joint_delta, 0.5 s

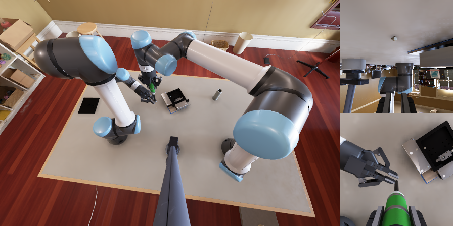R joints 55 19 76 96 91 55, 321 168 292, 3 0 -100, 0 -100 0, 31. L joints -16 14 132 78 48 15, 332 190 92, -47 -83 -29, 87 -50 1, 12. Camera -100 7 842, 42 5 -91, 12 -99 0

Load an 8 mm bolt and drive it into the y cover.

R500500496496500500469
